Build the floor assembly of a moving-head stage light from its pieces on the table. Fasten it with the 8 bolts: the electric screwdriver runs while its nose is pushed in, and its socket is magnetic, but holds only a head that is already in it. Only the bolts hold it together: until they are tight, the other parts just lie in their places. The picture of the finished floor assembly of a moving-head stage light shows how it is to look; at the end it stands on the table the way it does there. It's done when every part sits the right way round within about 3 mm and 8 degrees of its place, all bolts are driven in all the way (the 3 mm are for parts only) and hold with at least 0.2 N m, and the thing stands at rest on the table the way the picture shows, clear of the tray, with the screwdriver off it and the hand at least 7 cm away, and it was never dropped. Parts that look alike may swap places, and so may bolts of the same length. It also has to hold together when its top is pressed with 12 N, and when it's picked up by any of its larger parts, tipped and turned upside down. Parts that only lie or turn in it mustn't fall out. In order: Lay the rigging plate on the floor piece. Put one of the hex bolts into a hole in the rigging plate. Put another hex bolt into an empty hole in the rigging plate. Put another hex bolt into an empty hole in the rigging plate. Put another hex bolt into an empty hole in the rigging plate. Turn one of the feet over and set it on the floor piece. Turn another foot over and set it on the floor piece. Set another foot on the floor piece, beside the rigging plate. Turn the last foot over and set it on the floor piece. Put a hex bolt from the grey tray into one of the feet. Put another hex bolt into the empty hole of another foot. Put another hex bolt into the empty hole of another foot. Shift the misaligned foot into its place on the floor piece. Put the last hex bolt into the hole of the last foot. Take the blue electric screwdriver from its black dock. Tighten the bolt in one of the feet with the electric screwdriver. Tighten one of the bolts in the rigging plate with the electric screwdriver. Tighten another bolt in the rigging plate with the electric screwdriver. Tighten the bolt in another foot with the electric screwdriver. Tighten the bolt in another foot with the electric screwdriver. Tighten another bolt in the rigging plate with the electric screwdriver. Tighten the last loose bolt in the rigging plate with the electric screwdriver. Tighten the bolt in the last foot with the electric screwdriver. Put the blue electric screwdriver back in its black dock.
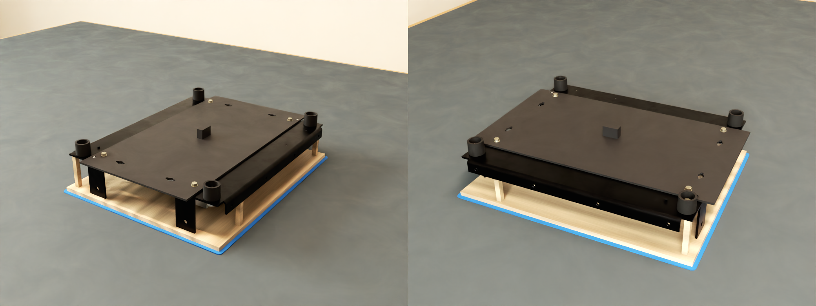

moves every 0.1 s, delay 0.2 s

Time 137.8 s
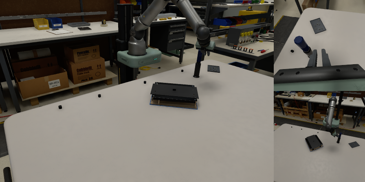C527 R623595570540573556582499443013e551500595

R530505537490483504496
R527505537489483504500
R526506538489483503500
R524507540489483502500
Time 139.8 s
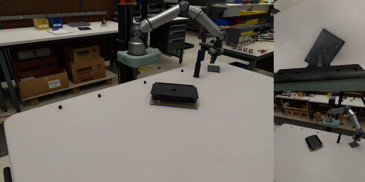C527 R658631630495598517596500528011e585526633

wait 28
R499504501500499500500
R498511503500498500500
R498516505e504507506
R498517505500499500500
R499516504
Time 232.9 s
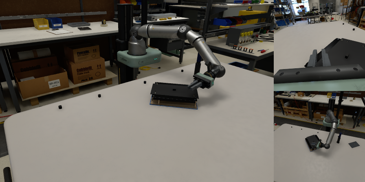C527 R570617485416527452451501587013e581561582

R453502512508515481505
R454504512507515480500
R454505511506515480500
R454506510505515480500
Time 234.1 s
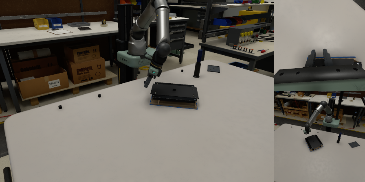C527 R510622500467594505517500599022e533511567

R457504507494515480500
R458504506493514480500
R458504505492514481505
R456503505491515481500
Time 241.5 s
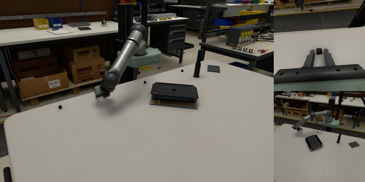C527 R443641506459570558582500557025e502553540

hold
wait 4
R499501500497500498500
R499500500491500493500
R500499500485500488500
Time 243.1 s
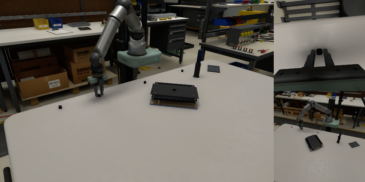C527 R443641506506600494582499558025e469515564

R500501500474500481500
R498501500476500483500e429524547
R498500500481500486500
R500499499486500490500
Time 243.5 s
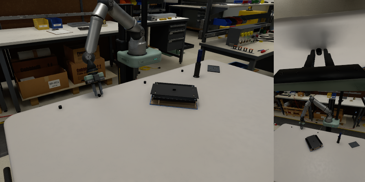C527 R443641506532584456582499558025e440519583

R500499499492500494500
hold
hold
hold
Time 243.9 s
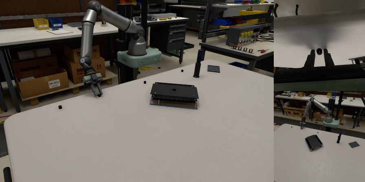C527 R442640506541571443582499558025e430525591

hold
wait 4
R499501501
R498502501500499500500
R499501501
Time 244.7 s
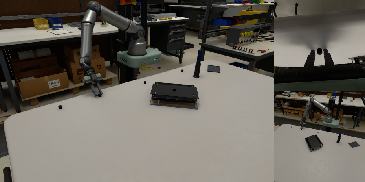C527 R442641506541571443582499558025e429526591

hold
R500500500500500500475
hold
R500500500
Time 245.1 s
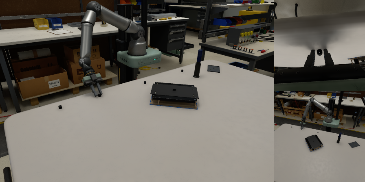C527 R442641507542571443581499558022e429526591

hold
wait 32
R500493500
R501481501
R501468501
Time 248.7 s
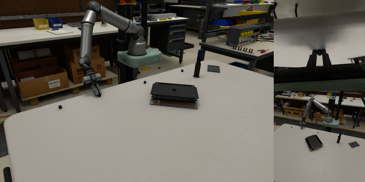C527 R442640507542571443581499558016e430525591

R501457500501501501500
R504452499503503502500
R508452497505505503500
R515459494508509505500
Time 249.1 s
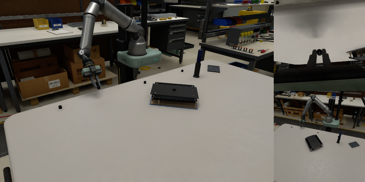C527 R442625507540572443582499557016e436515593

R522466491513514507500
R526474490516517508500
R527481491517518508500e562479486
R527486493517518507500e552487487
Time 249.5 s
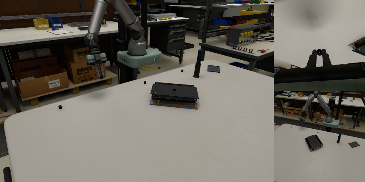C527 R450608504525583450591498542016e458497593

R528489493517518505500e547495485
R530492491519519504500
R532493491521520504500
R537493491523523502500
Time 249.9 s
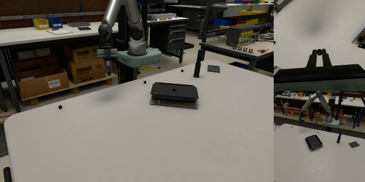C527 R462602500506595469599499516016e482491587

R543494491526526500500
R546496490528527497500
R547497488527527494500
R549499487526527490500
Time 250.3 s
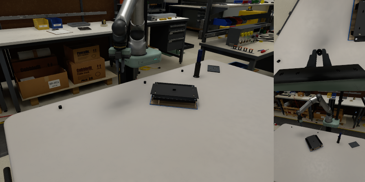C527 R482598495501599510597501474016e502502569

R551503486525528487500
R550509485524528485500
R548514486522527483500
R541525487517523483500
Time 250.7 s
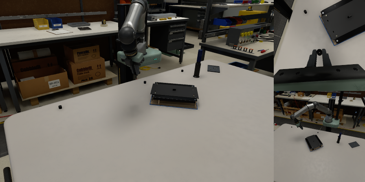C527 R504598488528587540578504438016e502524551

R532535488512518486500
R520543492507512490500
R509546498503506494500
R502539500
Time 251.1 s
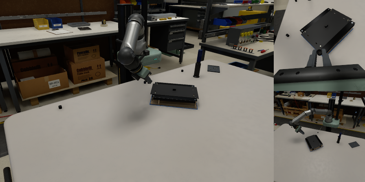C527 R518610484553572545561505421016e498539544

R500527499500501499500
R499514499
R499505500
hold
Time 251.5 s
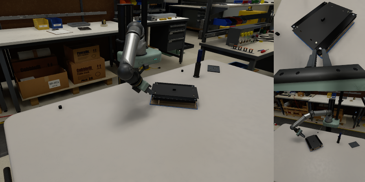C527 R519625483557569544558504419016e496551541

hold
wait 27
R502501501
R507503504
R511505507
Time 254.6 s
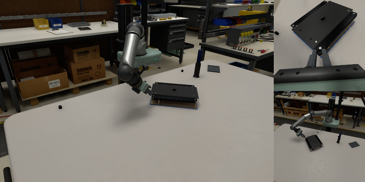C527 R519625484557569544558504419016e497550541

R511506507
R508507505
R504505503
R501503501
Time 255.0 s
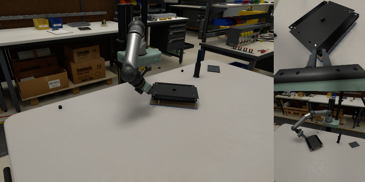C527 R523628486557569544558504419016e499548542

hold
R500502500
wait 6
R500502500500501500514
R500502500500501500509
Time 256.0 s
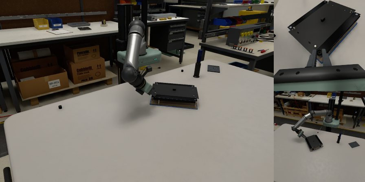C527 R524628486557569544558504419016e499548542

hold
hold
hold
hold
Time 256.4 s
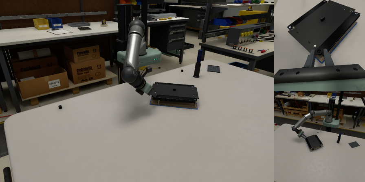C527 R524629486558569544557504418025e499548542

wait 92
R499497500499499501500
R496488500499497502500
R486484502496492504500
R466492505491483509500
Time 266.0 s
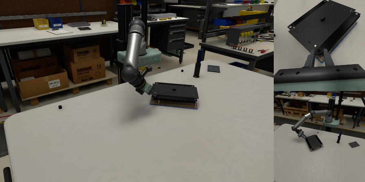C527 R523627486557570544558504419025e499547542

R451499506486475513500
R447504505483472513500
R447506504482471512500
R447506502481471510500
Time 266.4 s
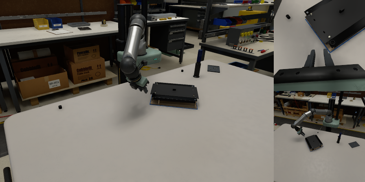C527 R507625489533584544579502438025e501540544

R447505501480471508500
R446505501478471506500
R447506500478471503504
R449506499478471501500
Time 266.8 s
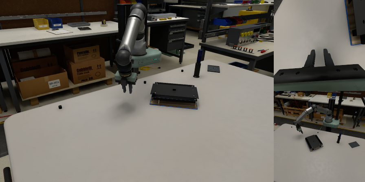C527 R481627490503598521598501483025e500522552

R451507499478471498500
R453506499479471496497
R455504500479472493500
R457502501480473491500e429502526
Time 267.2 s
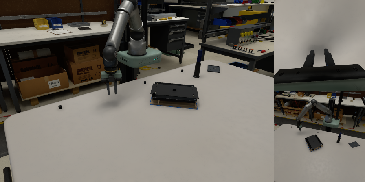C527 R462630490502600493598500521029e488514559

R457501502482473489500
R460503502483472487500
R458503504483472485500
R459501505485472483500
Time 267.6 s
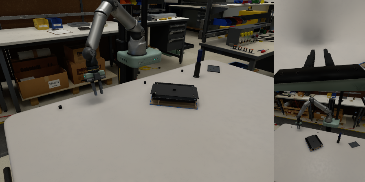C527 R443631491524592470580499560026e458515570

R463501506488474483500
R470501507491480486500
R479501506494486490504
R491501503498493495500
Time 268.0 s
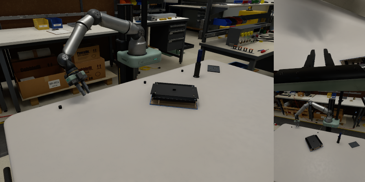C527 R426632494557576468550499586026e430537580

R498501501500498498500
hold
R500501500500500500504
R500501500500500500504
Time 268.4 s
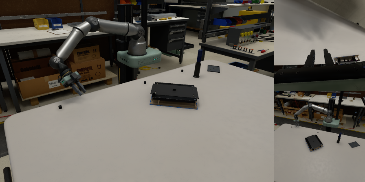C527 R422632495565571471542499591026e426548580

R500500500
hold
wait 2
R500500500500500500503
hold
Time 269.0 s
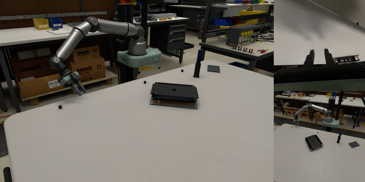C527 R422632495565571471542499591030e426548580

R500500500500500500494 B500494500
B500481500
B500466500
B500454500
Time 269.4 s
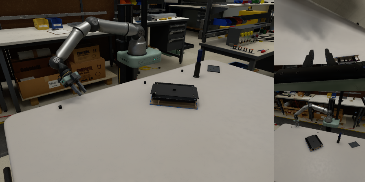C527 R422632495565571471542499591028e425548580

B500447500
B500446499
B500451499
B500461500
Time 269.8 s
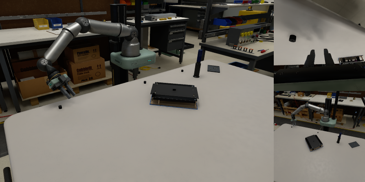C527 R404632482565571471542499591027e405548566

B500476500
B500491500
hold
hold
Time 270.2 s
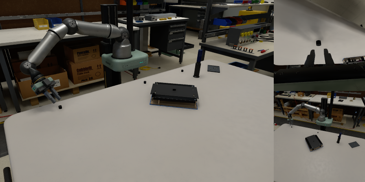C527 R391632474565571471542499591027e395548559

hold
hold
hold
hold
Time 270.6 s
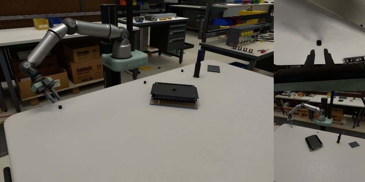C527 R391632474565571471542499591027e395548559

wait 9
R502503499
R507511498
R510517497
R507518497
R503515498
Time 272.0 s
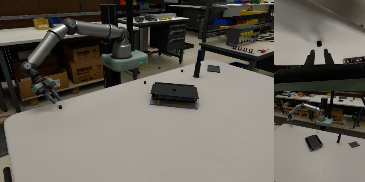C527 R393634473565571471542499591027e395549558

R501510500
R500504500
R499501500
hold
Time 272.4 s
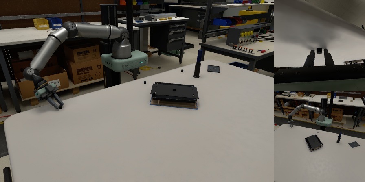C527 R395641473565571471542499591027e395553557

hold
R500500500500500500474
hold
hold
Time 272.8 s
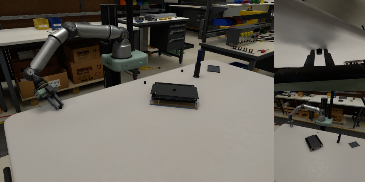C527 R395641473565571471542499591016e395553557

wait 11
R500499500502500503500
R500499500505500510500
R500498500508500518500
R500498500511500525500
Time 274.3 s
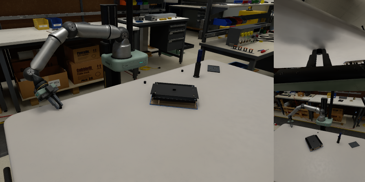C527 R395641473563572472542499591016e396552556

R500497500513500530500
R500497500515500532500
R499498500515500533500
R499499499515500534500
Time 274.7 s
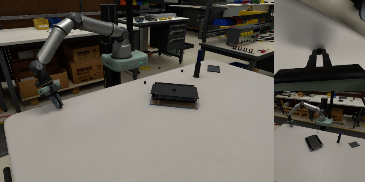C527 R395640473535593485542499591016e409536549

R499500499515500534500
R500502500515500534500
R500503500515500533500
R500502500514500531500
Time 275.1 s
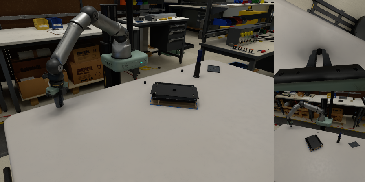C527 R394640473480597511543499590016e442531531

R499502500512499527500
R500502500509499521500
R501501499506500514500
hold
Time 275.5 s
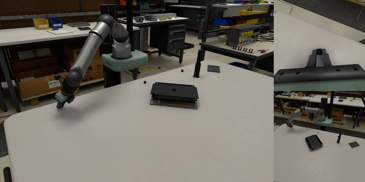C527 R394640473445579526542499591016e459541523

R500501500
hold
hold
R500500500500500500515
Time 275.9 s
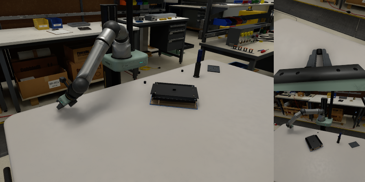C527 R394641472436570530542500591016e464547521

R500500500500500500509
hold
hold
hold
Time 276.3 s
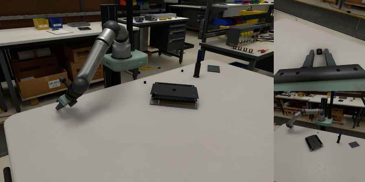C527 R394641472436571530542500591025e464547521

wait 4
R500500500499500498500
R500499501497500492500
R499499501493500484500
R499499500490500476500
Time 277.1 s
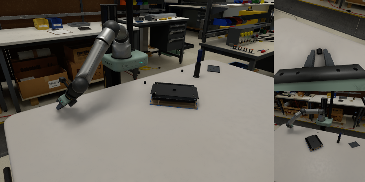C527 R394641473440574529542499591025e462544521

R500499500487500470500
R500498500486500468500
R500498501485500467500
R500499500485500466500
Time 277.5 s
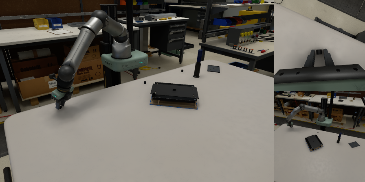C527 R394640473470594515542499591025e448534528

R499499500485500466500
R500501500485500466500
R500500500485501467500
R499500500486501468500
